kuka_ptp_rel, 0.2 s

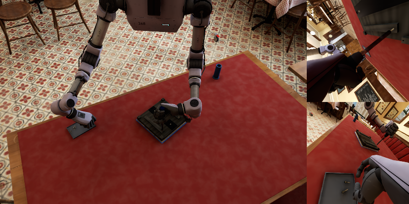R joints 14 23 73 58 -99 -104, 408 -359 39, 0 -1 -100, -17 99 -1, 4, tips 15 32 108, 22 60 110, 5 43 74, -11 40 66, -27 38 59. L joints 0 3 81 -96 76 -12, 459 35 191, 76 -64 -11, 65 74 17, 0, tips 35 -64 103, 21 -38 67, 5 -38 67, -11 -33 63, -26 -31 60. Torso joints 546. Base. Camera 1161 96 1205, -63 -6 -77, -9 100 0

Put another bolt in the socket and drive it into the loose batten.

R: GRIP(4.3)
L: PTP_REL {A1 0.02, A2 -0.01, A3 -0.36, A4 0.08, A5 -0.04, A6 -0.35}
